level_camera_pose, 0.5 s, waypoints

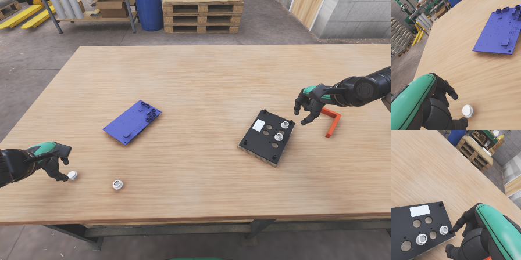R 328 403 394, 0 100 0, -11 0 99, 14, tips 15 26 124, 16 68 125, 6 43 74, -10 40 66, -22 40 60. L -369 467 246, 0 100 0, 37 0 -93, 23, tips 15 -20 125, 15 -74 126, 7 -43 74, -10 -40 66, -21 -39 59. Base. Head -1 42. Camera 516, 0 77 64, 100 0 0
R582601348500600500489500599014t500500500i500500500m500500500r500500500l500500500 L408617311500600500537500407023t500500500i500500500m500500500r500500500l500500500 B500500500 E500500

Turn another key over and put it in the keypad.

R582601348500600500489500599015t501500500i500499500 L409622311500600500536500407026t500502500
